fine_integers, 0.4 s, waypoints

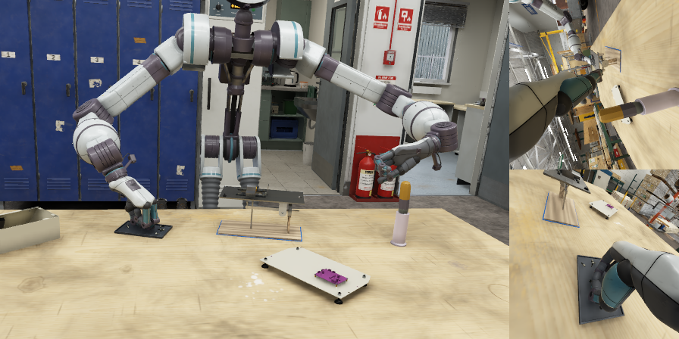R 626 -363 2, -8 9 -99, 72 70 0, 0, tips 24 49 133, 28 65 135, 9 55 83. L 764 393 212, 80 -42 -42, 45 89 -4, 0, tips 83 -117 98, 33 -101 130, 7 -105 137. Base. Camera 1966 -312 532, -95 20 -24, 19 98 6
62564,-36346,198,-11793,-27908,-747,0,2427,4920,13293,2809,6493,13521,865,5496,8311,76437,39342,21228,4406,19696,-3407,0,8337,-11745,9818,3299,-10068,12954,689,-10477,13728,0,0,0

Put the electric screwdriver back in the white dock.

62610,-36350,119,-11792,-27897,-728,0,2556,5327,13082,2862,6228,13421,865,5498,8301,76608,39946,15662,4064,19031,-3846,0,8312,-11757,9817,3272,-10139,12972,700,-10424,13712,4,2,0
